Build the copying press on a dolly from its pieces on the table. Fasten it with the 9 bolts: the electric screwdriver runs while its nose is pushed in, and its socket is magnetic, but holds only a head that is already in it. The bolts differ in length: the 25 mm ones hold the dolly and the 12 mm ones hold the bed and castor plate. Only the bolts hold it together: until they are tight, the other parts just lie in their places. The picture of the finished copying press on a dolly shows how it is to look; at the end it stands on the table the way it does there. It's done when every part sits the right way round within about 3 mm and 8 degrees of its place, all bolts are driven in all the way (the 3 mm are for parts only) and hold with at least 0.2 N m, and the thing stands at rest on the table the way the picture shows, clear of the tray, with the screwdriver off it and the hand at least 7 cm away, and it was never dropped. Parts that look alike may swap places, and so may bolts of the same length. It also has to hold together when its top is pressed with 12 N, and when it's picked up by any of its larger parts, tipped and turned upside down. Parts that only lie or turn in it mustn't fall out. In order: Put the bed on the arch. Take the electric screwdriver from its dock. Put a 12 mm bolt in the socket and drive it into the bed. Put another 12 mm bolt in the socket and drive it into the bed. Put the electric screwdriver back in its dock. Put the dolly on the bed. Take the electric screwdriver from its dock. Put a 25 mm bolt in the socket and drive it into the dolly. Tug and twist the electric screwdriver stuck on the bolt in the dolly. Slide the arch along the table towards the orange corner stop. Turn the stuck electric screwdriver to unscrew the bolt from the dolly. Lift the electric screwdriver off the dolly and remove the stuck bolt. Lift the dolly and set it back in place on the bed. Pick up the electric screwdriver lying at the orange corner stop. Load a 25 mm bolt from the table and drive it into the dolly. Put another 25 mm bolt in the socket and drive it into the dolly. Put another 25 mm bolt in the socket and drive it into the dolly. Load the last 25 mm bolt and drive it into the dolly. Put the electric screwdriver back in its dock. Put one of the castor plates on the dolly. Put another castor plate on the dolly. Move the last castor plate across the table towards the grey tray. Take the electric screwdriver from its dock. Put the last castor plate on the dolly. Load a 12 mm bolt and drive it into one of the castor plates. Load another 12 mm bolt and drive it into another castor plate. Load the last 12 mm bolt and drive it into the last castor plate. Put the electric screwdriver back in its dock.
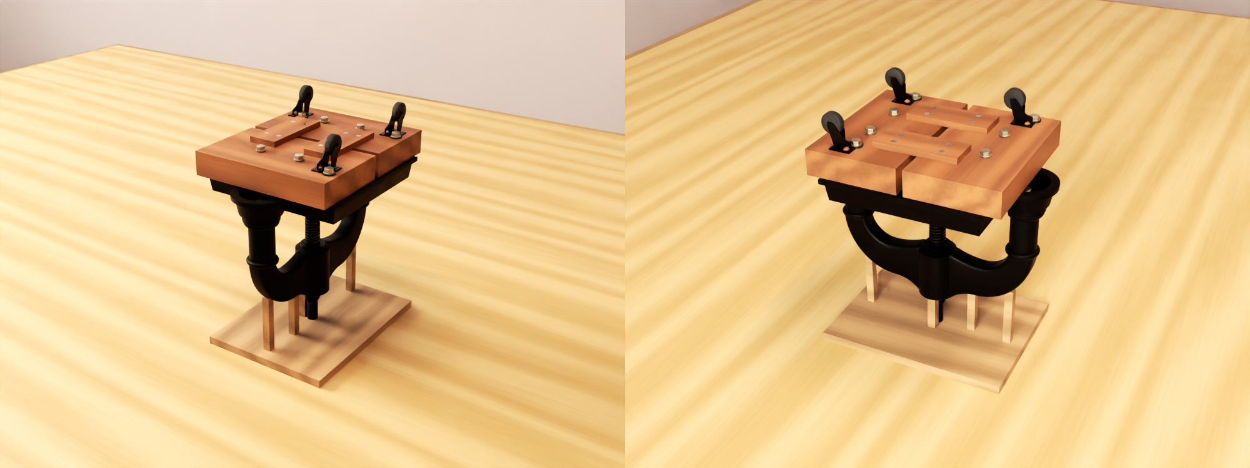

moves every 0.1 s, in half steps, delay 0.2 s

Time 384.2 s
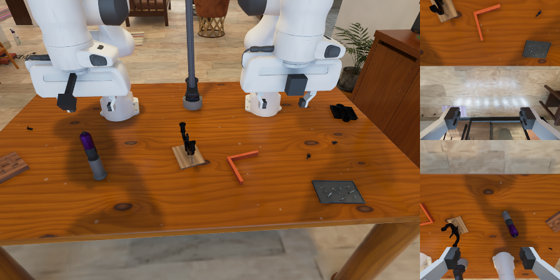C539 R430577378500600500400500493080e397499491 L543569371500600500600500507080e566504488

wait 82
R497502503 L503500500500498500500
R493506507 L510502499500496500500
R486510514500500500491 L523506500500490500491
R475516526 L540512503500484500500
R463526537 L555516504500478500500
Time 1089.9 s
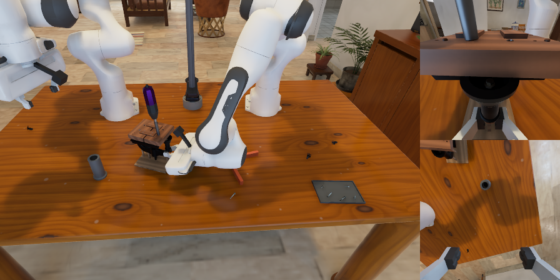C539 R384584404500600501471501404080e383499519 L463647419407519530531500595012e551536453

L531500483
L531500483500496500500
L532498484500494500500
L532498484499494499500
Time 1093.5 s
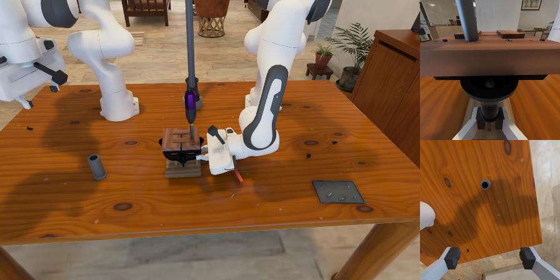C539 R384584404500600501471501404080e383499519 L490647416402519494494500600012e563527457

hold
hold
hold
hold
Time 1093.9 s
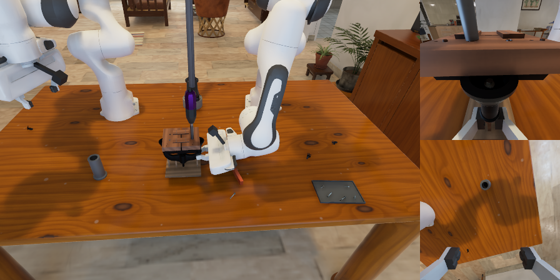C539 R384584404500600501471501404080e383499519 L490647416402519494494500600012e563527457

hold
hold
hold
hold
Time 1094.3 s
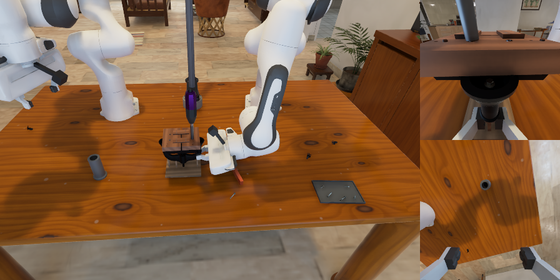C539 R384584404500600501471501404080e383499519 L490647416402519494494500600012e563527457

hold
hold
hold
hold
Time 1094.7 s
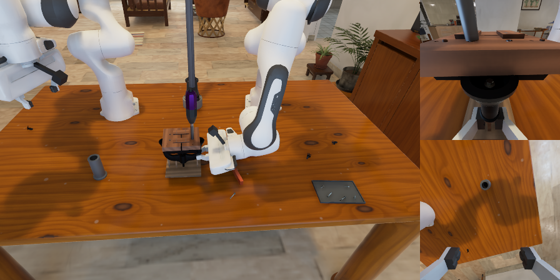C539 R384584404500600501471501404080e383499519 L490647416402519494494500600012e563527457

hold
hold
hold
hold
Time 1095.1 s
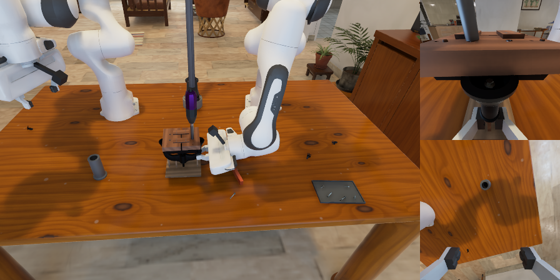C539 R384584404500600501471501404080e383499519 L490647416402519494494500600012e563527457

hold
hold
hold
hold
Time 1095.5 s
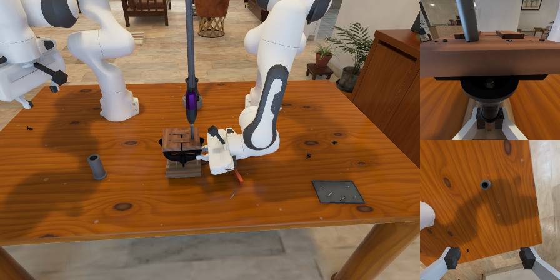C539 R384584404500600501471501404080e383499519 L490647416402519494494500600012e563527457

hold
hold
hold
hold
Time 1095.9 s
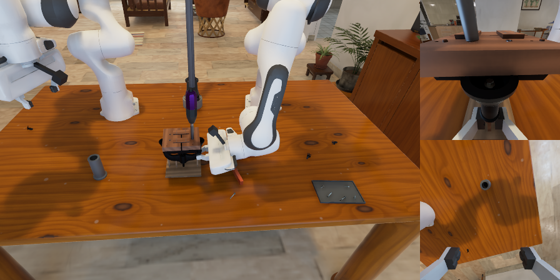C539 R384584404500600501471501404080e383499519 L490647416402519494494500600012e563527457

hold
hold
hold
hold
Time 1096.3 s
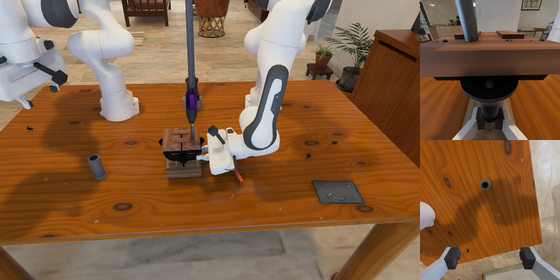C539 R384584404500600501471501404080e383499519 L490647416402519494494500600012e563527457

hold
hold
hold
hold
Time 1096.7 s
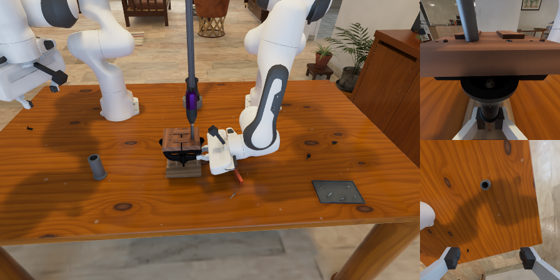C539 R384584404500600501471501404080e383499519 L490647416402519494494500600012e563527457

hold
hold
hold
hold
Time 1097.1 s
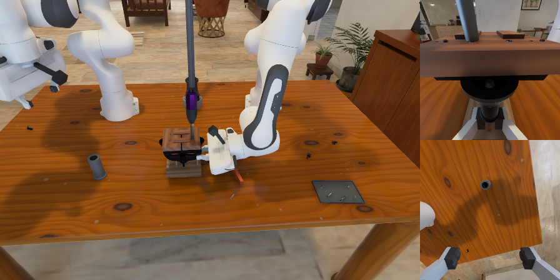C539 R384584404500600501471501404080e383499519 L490647416402519494494500600012e563527457

hold
hold
hold
hold
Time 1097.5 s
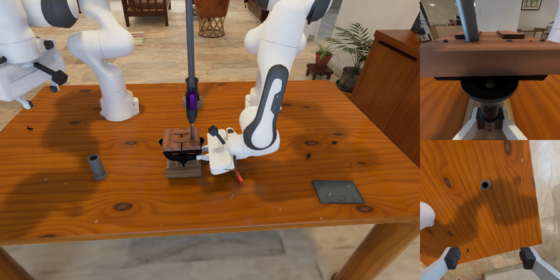C539 R384584404500600501471501404080e383499519 L490647416402519494494500600012e563527457

hold
hold
hold
hold
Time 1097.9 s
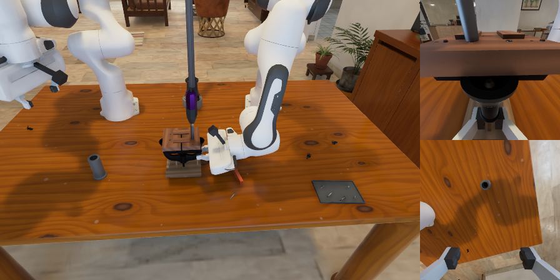C539 R384584404500600501471501404080e383499519 L490647415402519494494500600012e563527457

hold
hold
hold
hold
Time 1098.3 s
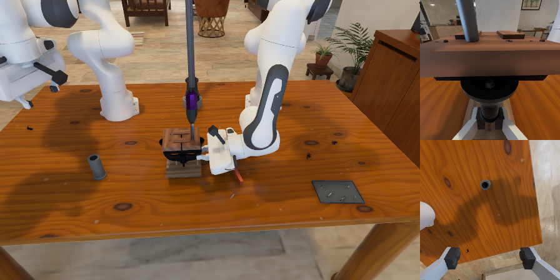C539 R384584404500600501471501404080e383499519 L490647415402519494494500600012e563526458

hold
hold
hold
hold
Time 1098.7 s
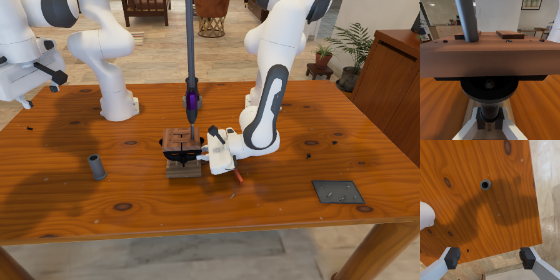C539 R384584404500600501471501404080e383499519 L490647415402519494494500600012e563526458

hold
hold
hold
hold
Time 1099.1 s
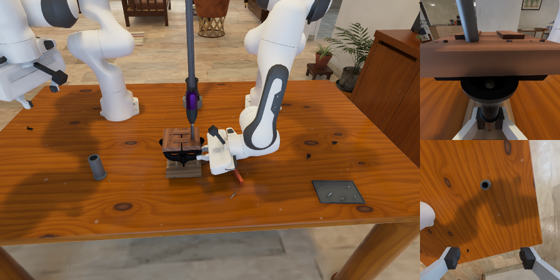C539 R384584404500600501471501404080e383499519 L490647415402519494494500600012e563526458

hold
hold
hold
hold
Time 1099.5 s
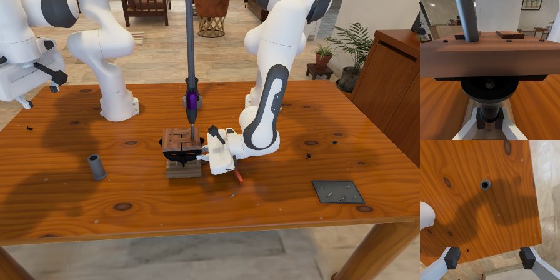C539 R384584404500600501471501404080e383499519 L490647415402519494494500600012e563526458

hold
hold
hold
hold
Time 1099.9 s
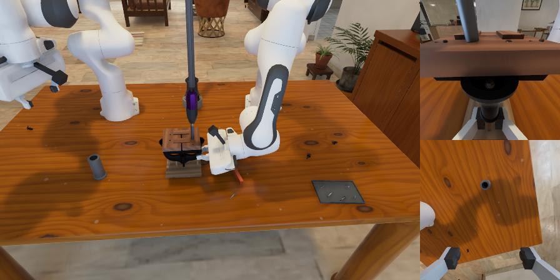C539 R384584404500600501471501404080e383499519 L490647415402519494494500600012e563526458

hold
hold
hold
hold
